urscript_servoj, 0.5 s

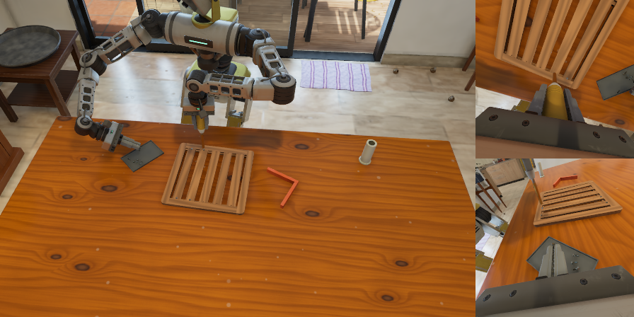R joints 59 45 -76 71 -44 75 -99, 457 -145 63, -23 85 -48, 97 26 0, 2. L joints 94 36 -91 119 -87 90 -77, 358 97 160, 1 0 -100, 35 -94 0, 31. Torso joints 357. Base. Camera 1267 555 1171, -61 -21 -77, -32 95 0
servoj([1.0356, 0.7926, -1.3226, 1.2324, -0.7595, 1.3030, -1.7196]) # right
rq_move(251) # right
servoj([1.6431, 0.6314, -1.5842, 2.0828, -1.5129, 1.5757, -1.3412]) # left
rq_move(182) # left
set_torso([0.357])
set_base([0.000, 0.000, 0.0000])

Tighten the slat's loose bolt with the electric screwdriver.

rq_move(255) # right
servoj([1.6310, 0.6344, -1.5924, 2.0901, -1.5295, 1.5667, -1.3376]) # left
rq_move(206) # left
set_base([0.000, 0.000, 0.0001])
